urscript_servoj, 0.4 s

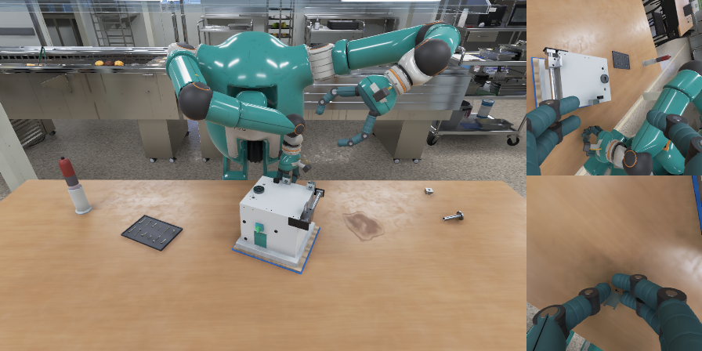R joints 105 8 -95 101 -99 72 -20, 267 121 26, 2 -4 -100, 73 -68 4, 4, tips 0 -12 145, 12 6 145, -12 13 147. L joints 108 92 -85 101 -28 66 -94, 459 198 341, -2 -77 -64, -43 -57 70, 71, tips 0 44 143, 12 -45 144, -12 -44 144. Torso joints 449. Base. Camera 1094 40 607, -84 0 -54, 0 100 0
servoj([1.8351, 0.1325, -1.6619, 1.7571, -1.7198, 1.2626, -0.3523]) # right
rq_move(247) # right
set_thumb([0.000, -0.012, 0.145]) # right
set_index([0.012, 0.006, 0.145]) # right
set_middle([-0.012, 0.013, 0.147]) # right
servoj([1.8804, 1.5993, -1.4749, 1.7681, -0.4853, 1.1453, -1.6491]) # left
rq_move(111) # left
set_thumb([0.000, 0.044, 0.143]) # left
set_index([0.012, -0.045, 0.144]) # left
set_middle([-0.012, -0.044, 0.144]) # left
set_torso([0.449])
set_base([0.000, 0.000, 0.0000])

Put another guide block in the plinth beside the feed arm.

rq_move(255) # right
set_thumb([0.000, -0.008, 0.144]) # right
set_index([0.012, 0.007, 0.145]) # right
set_middle([-0.012, 0.008, 0.145]) # right
rq_move(0) # left
set_thumb([0.000, 0.075, 0.145]) # left
set_index([0.012, -0.074, 0.147]) # left
set_middle([-0.012, -0.073, 0.147]) # left
